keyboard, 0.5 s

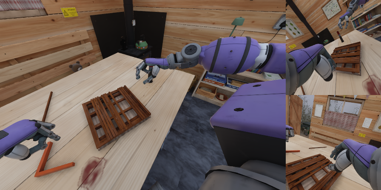R -4 268 374, -54 83 -16, -79 -43 43, 22, tips 15 28 125, 24 65 125, 6 66 125, -10 40 66. L -284 318 117, 18 94 28, -29 32 -90, 0, tips 21 -44 80, 18 -48 125, 6 -44 74, -10 -40 66. Base. Head -37 45. Camera 498, 0 71 70, 100 0 0

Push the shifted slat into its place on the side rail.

L> d100 f32 w44 k6 e17 j9
